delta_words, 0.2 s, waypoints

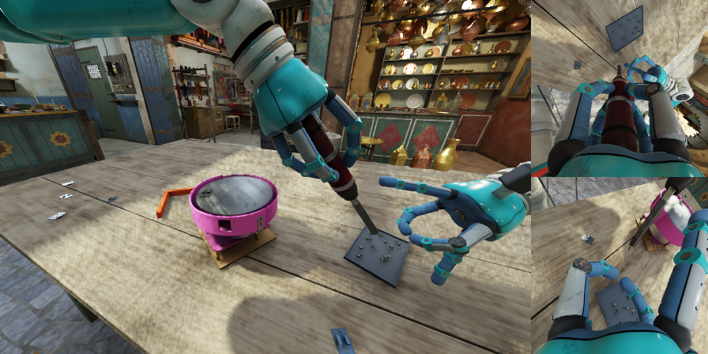R 217 198 208, -83 56 0, 13 19 97, 8, tips 0 -11 111, 96 0 109, 0 10 111, -93 0 112. L 84 82 212, 61 80 -1, 29 -20 94, 22, tips 0 17 123, 18 0 122, 0 -18 122, -18 0 122. Base. Head 7 25. Camera 322, 0 42 91, 100 0 0

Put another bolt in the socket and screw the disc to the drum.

R right 15 down 10 away 12 tipnear 6 cw 5 tipright 7t500500500i501500499m500500500r497500497 L left 24 up 17 away 6 tipleft 1 close 15t499478487i468496477m496535474r536496473 B500500500
